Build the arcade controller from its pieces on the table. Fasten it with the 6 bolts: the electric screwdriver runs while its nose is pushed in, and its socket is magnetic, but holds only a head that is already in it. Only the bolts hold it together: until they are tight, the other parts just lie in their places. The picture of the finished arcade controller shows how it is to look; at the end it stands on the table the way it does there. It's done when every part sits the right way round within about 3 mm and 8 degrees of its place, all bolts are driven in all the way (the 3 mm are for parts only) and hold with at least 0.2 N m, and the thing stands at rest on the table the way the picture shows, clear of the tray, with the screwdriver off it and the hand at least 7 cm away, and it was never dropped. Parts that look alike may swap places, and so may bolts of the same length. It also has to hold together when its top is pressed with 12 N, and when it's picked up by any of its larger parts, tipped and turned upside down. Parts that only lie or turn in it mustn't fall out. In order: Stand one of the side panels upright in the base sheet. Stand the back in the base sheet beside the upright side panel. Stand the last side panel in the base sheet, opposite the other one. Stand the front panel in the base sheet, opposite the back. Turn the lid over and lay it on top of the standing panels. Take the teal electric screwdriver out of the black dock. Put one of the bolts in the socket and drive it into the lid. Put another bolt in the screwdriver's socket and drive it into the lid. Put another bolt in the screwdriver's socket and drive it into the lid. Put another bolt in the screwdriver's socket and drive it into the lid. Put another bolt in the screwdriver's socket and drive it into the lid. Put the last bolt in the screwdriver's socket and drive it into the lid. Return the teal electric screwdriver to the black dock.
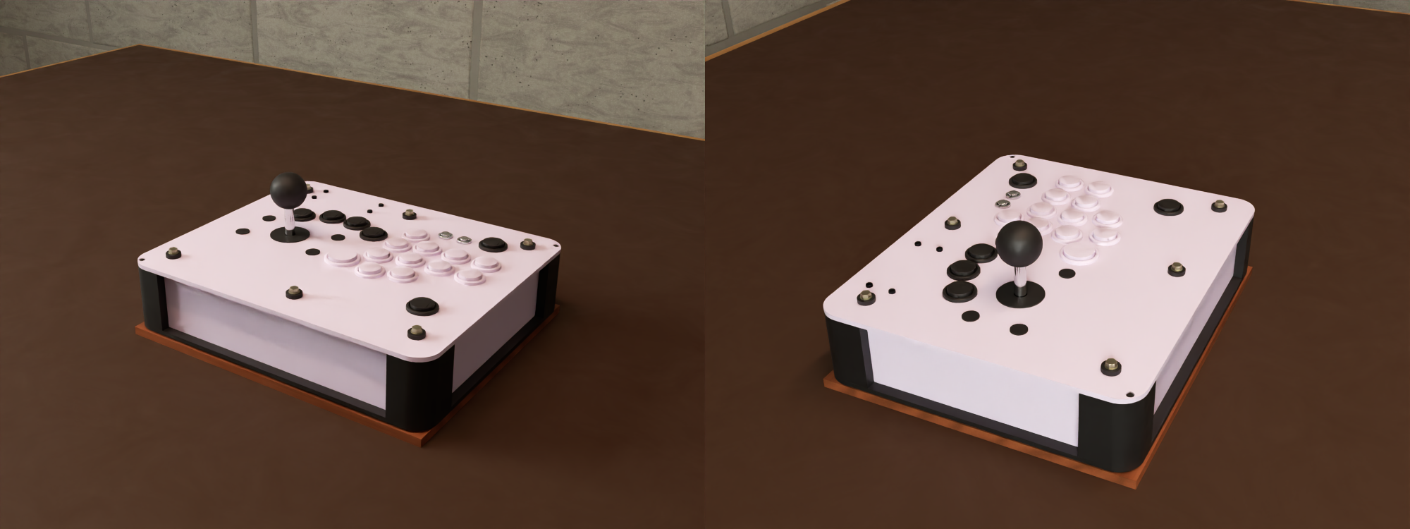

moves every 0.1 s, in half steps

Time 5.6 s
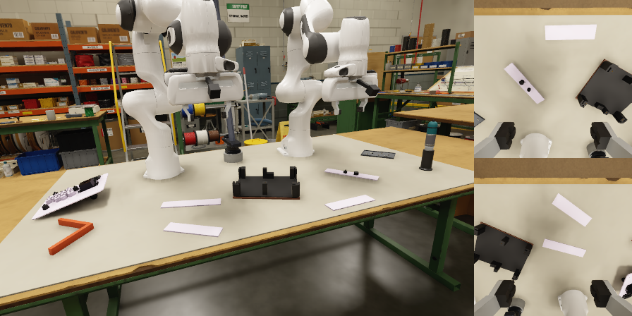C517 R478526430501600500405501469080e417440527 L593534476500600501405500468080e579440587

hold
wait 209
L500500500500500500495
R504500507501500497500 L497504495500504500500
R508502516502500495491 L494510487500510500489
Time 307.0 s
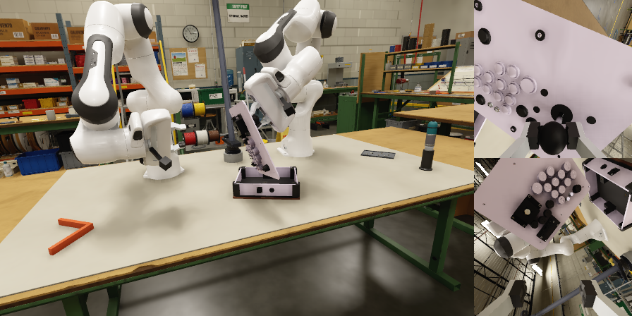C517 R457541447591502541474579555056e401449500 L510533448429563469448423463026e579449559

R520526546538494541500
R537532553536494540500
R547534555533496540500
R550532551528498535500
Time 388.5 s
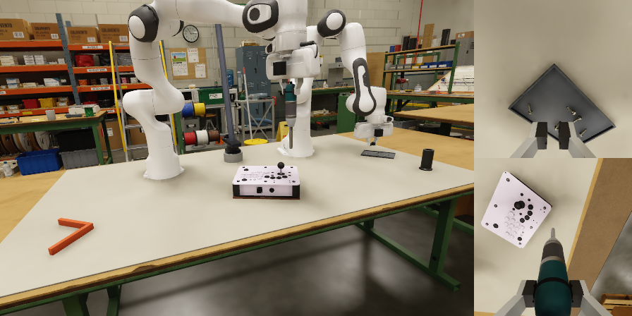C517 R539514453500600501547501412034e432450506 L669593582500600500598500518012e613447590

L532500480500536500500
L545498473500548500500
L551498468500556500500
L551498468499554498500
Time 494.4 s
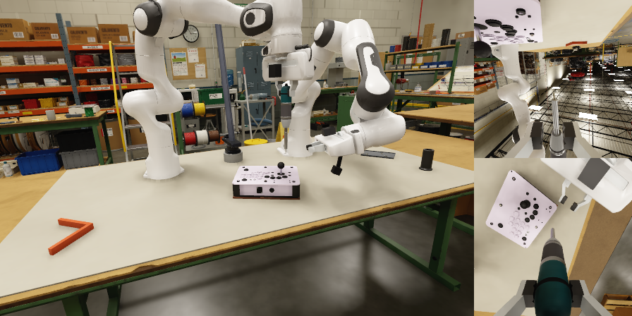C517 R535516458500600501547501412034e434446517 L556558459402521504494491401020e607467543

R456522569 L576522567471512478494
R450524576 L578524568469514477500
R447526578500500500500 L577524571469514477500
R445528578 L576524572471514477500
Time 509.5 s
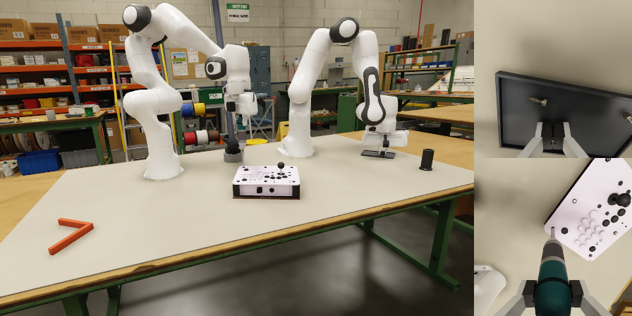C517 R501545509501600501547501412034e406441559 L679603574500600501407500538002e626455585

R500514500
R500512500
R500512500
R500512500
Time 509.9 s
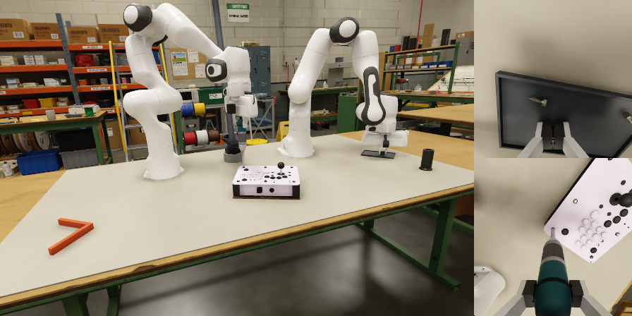C517 R501546509500600501547501412034e407441558 L679603574500600501407500538002e626455585

hold
hold
R498510501
R498512501
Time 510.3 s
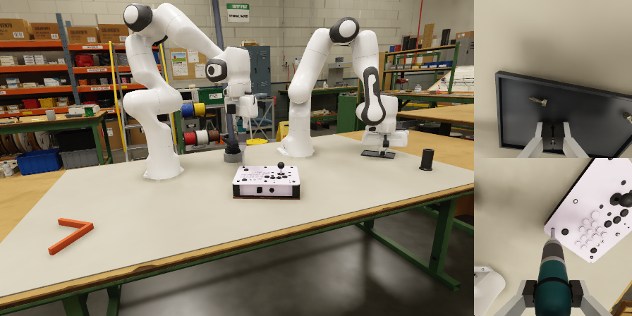C517 R501546509500600501547501412034e408441558 L679603574500600501407500538002e626455585

hold
hold
hold
R498512501
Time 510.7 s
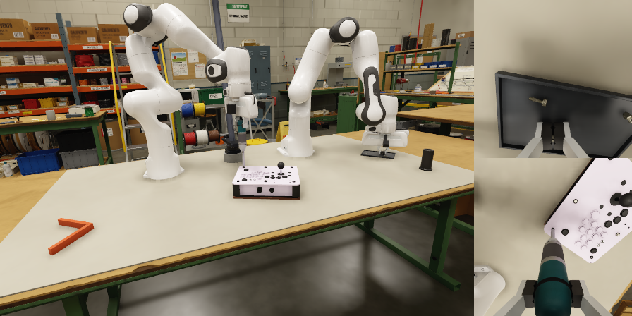C517 R501546509500600501547501412034e408441558 L679603574500600501407500538002e626455585

hold
hold
R498512501
hold
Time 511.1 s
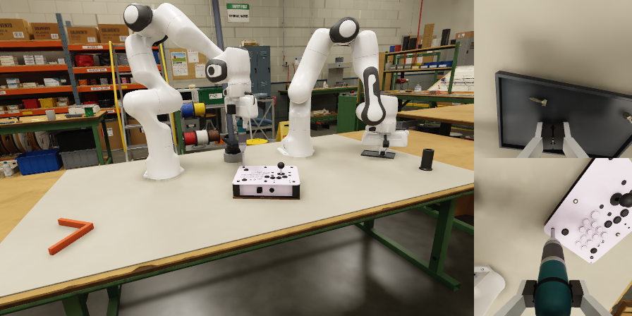C517 R501547509500600501547501412034e408441557 L679603574500600501407500538002e626455585

hold
R500512500
hold
R497512499
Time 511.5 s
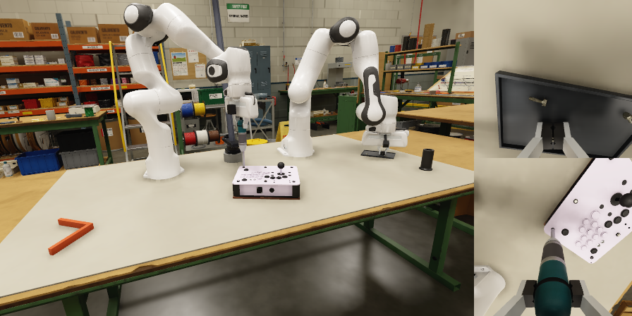C517 R501547509500600502547501412034e408441557 L679603574500600501407500538002e626455585

hold
R498512501
hold
hold
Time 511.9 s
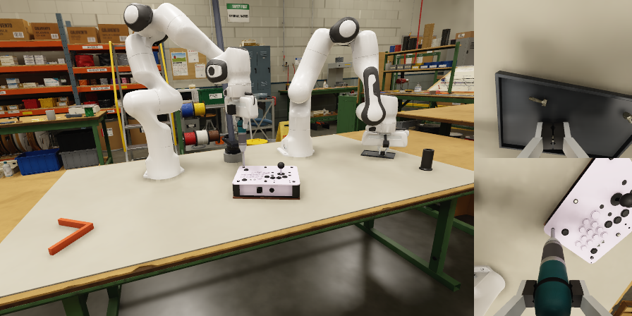C517 R501547509500600501547501412034e408441557 L679603574500600501407500538002e626455585

hold
hold
R498512501
hold
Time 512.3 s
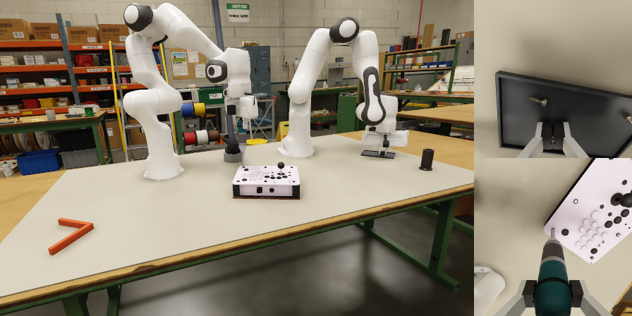C517 R501547509500600501547501412034e408441557 L679603574500600501407500538002e626455585

hold
R498512501
hold
hold
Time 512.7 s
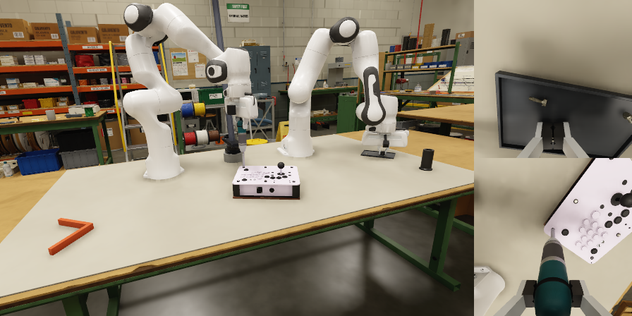C517 R501547509500600501547501412034e408441557 L679603574500600501407500538002e626455585

hold
R500512500
hold
R498512501
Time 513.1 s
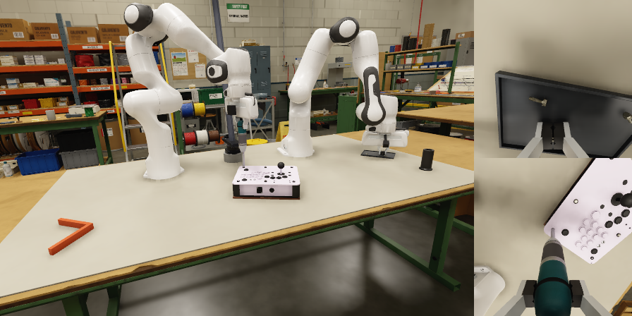C517 R501547509500600501547501412034e408440557 L679603574500600501407500538002e626455585

hold
hold
hold
hold
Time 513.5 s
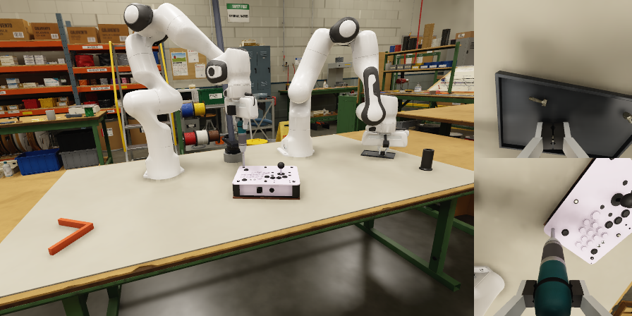C517 R501547509500600501548501412034e408441557 L679603574500600501407500538002e626455585

R497512499
hold
hold
hold
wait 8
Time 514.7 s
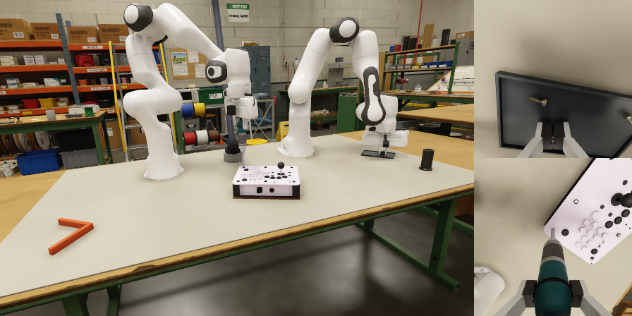C517 R501547509500600502547501412034e408441557 L679603574500600501407500538002e626455585

Re489490445
hold
hold
hold
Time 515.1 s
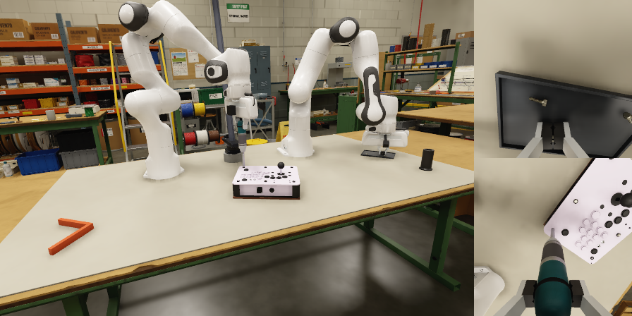C517 R501547509500600501547501412034e406439551 L679603574500600501407500538002e626455585

hold
hold
hold
R498512501
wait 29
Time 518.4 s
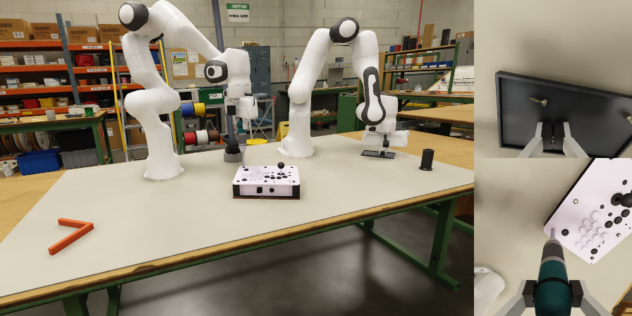C517 R501547509500600502547501412034e406439551 L679603574500600501407500538002e626455585

hold
R498504501 L500490500
R500492500 L497476499
R503476496 L492454493501496502500
R508464489 L483438484501492506500
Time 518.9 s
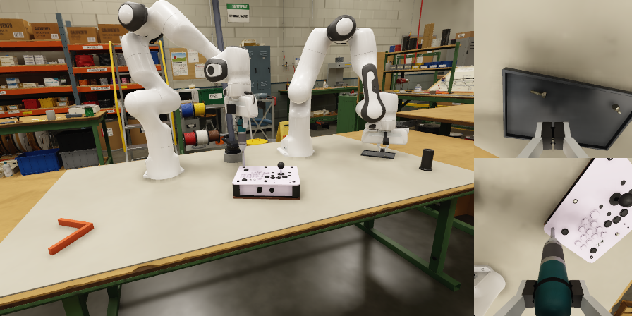C517 R501545509501600502547501412034e405440551 L679598574500600501407499537002e622452586

R524452468 L462444463504482513500
R538452446 L439464443507474519500
R548454430 L426480432509470522500
R551454423 L423484431508470525500
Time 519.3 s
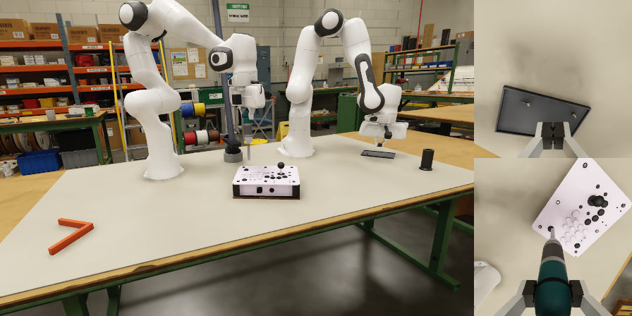C517 R509536499500600502547501412034e409439547 L667589563488599504403487520002e609446585

R551456423 L420486428508470525500
R550456424 L419484426508470525500
R550456426 L419482426510470524500
R552456425 L422482427510470524500
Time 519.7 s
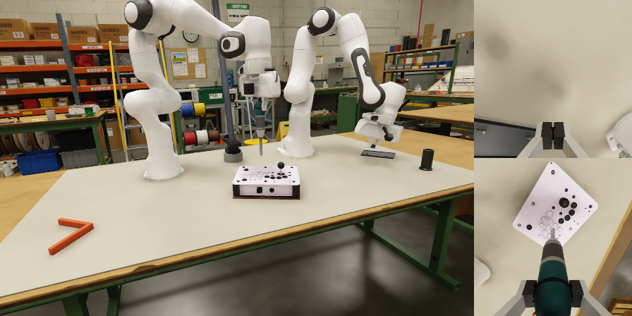C517 R519526482500600502547501412034e419439537 L651586548470595506405470496002e603444582

R552458425 L422484427510470524500
R550460424 L423484426512470525500
R548460425 L424484424514470524500
R546460426 L422486423514472524500
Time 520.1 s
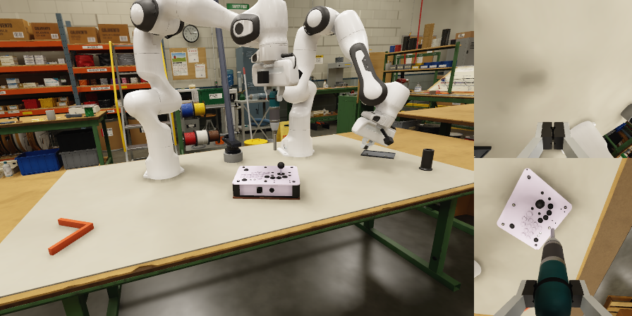C517 R530518466500600502547501412034e429443526 L634582533454588506414457471002e601444578

R543462434 L421486425516472523500
R537468444 L422484427517474525500
R529482459 L422482427519474524500
R517496471 L422484427520474523500e513512476
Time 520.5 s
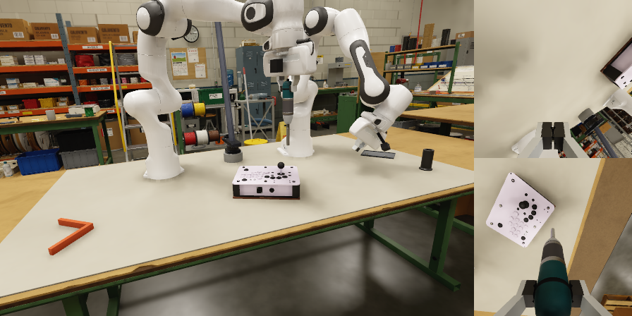C517 R538511454501600502547501412034e437447518 L618579517439579506430450449002e601446573

R509506487 L422484427520476523500
R504508498 L423484429521476525500
R501506502 L422482427521476525500
L423482429523478524500
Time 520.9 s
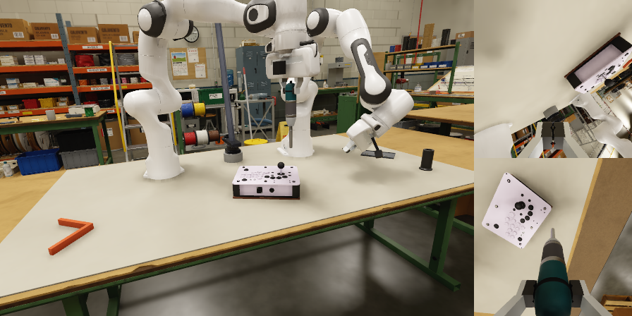C517 R539513452501600501547501412034e438448516 L601575502425566506450450430002e603449567

L422482427525480523500
L421482425525480523500
L421482425528482524500
L423484426528482524500
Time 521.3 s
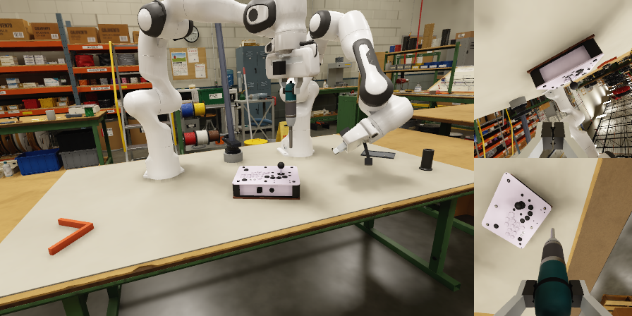C517 R539513452501600501547501412034e438448516 L585571487415552507468459414002e605454559

L423486426528484524500
L424486428528484524500
L424486428529486523500
L426486427529486523500
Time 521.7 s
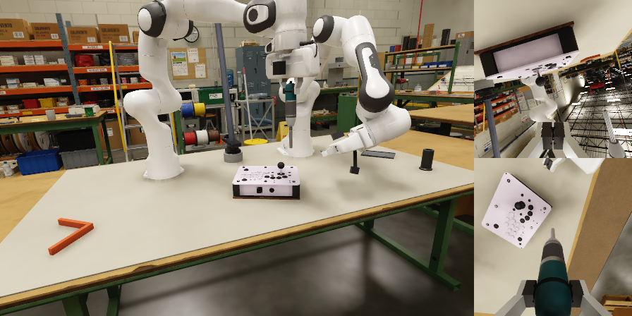C517 R539513452501600501547501412034e438448516 L569568472407536507483475405002e607461549

L423484426529486523500
L425484425529486523500
L425484434526488521500
L430488448520488517500
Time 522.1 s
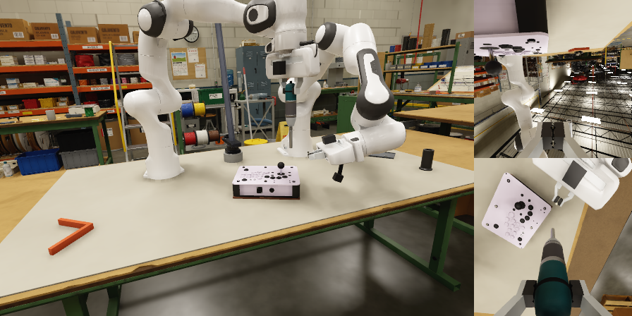C517 R539513452501600501547501412034e438448516 L553565457402520505494495400002e607471540

L435492467512492510500
L446496486504496504500
L458498496
L471500501
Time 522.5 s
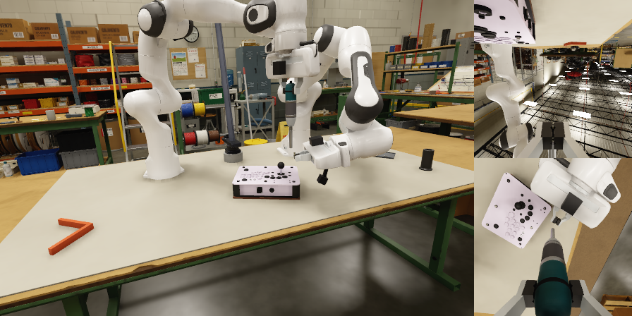C517 R539513452501600501547501412034e438448516 L541563452401515502498500400002e604473537

L485500501
hold
hold
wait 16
L500500500503500501500
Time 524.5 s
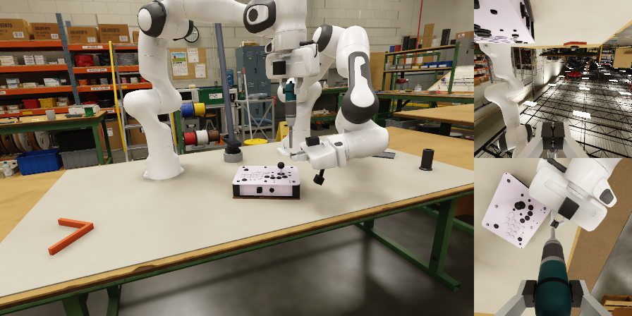C517 R539513452501600501547501412034e438448516 L539563453401515502498500400002e604473537

L498498501504500500500
L499496503511500499500
L501492502516500501500
L501492502521500501500
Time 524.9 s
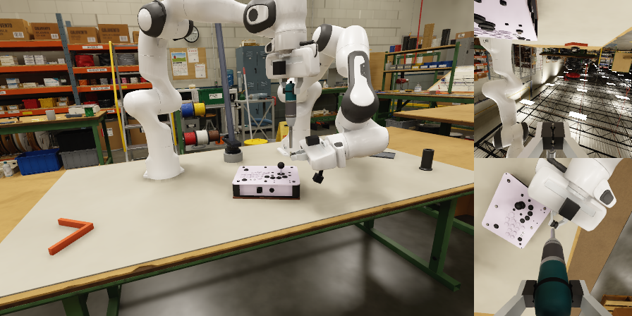C517 R539513452501600501547501412034e438448516 L539563453401515503498508400002e603472537

L501492502522500500500
L499492503521500501500
L501492502516500501500
L498494501512500501500
